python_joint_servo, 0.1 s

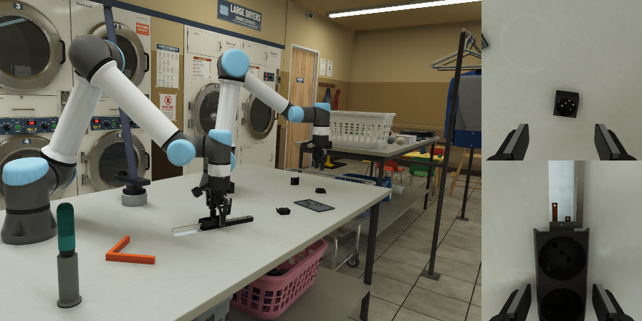R joints 37 25 108 133 89 145, 425 30 796, -2 1 -100, -95 31 2, 59. L joints -52 6 116 123 90 -4, 463 713 896, 1 1 -100, -73 68 0, 62. Camera 1199 -854 1196, -60 78 -17, 79 62 4
right.servo_j([0.648, 0.440, 1.890, 2.318, 1.552, 2.539])
right.gripper.move(0.059)
left.servo_j([-0.899, 0.107, 2.029, 2.140, 1.568, -0.078])
left.gripper.move(0.062)

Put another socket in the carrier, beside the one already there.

right.servo_j([0.648, 0.438, 1.889, 2.316, 1.552, 2.539])
right.gripper.move(0.058)
